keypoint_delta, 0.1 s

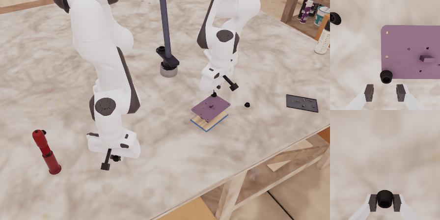R -197 898 651, 0 100 0, -98 0 20, 27. L 239 833 997, -1 100 0, -73 0 -69, 38. Camera 1705, 0 70 72, 100 0 0

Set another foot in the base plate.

R529478512487500504511500499 L528482502496500497503500503
